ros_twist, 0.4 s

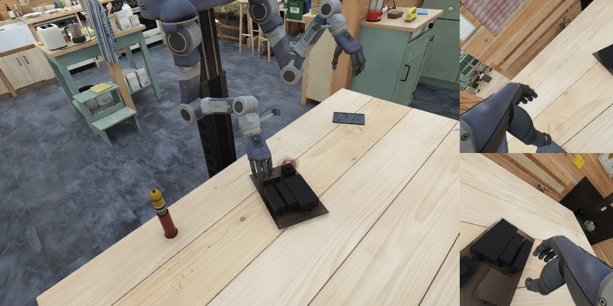R 441 -222 889, 0 0 -100, 88 -48 0, 49, tips 14 15 125, 21 78 126, 4 79 125, -12 79 122, -28 80 109. L 445 269 1083, 0 0 -100, -98 17 0, 82, tips 15 2 124, 21 -95 125, 4 -95 125, -13 -96 122, -28 -96 106. Base. Camera 940 -754 1562, -62 48 -62, 68 72 -12

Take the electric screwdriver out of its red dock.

right_twist: {linear: {x: -0.002, y: -0.060, z: 0.016}, angular: {x: -0.01, y: 0.02, z: 0.71}}
right_gripper: {position: 0.049}
right_thumb: {thumb_x: 0.000, thumb_y: 0.000, thumb_z: 0.000}
right_index: {index_x: 0.000, index_y: 0.000, index_z: 0.000}
right_middle: {middle_x: 0.000, middle_y: 0.000, middle_z: 0.000}
right_ring: {ring_x: 0.000, ring_y: 0.000, ring_z: 0.000}
right_little: {little_x: 0.000, little_y: 0.000, little_z: 0.000}
left_twist: {linear: {x: 0.000, y: 0.000, z: 0.000}, angular: {x: 0.00, y: 0.00, z: 0.00}}
left_gripper: {position: 0.082}
left_thumb: {thumb_x: 0.000, thumb_y: 0.000, thumb_z: 0.000}
left_index: {index_x: 0.000, index_y: 0.000, index_z: 0.000}
left_middle: {middle_x: 0.000, middle_y: 0.000, middle_z: 0.000}
left_ring: {ring_x: 0.000, ring_y: 0.000, ring_z: 0.000}
left_little: {little_x: 0.000, little_y: 0.000, little_z: 0.000}
cmd_vel: {linear: {x: 0.000, y: 0.000}, angular: {z: 0.000}}
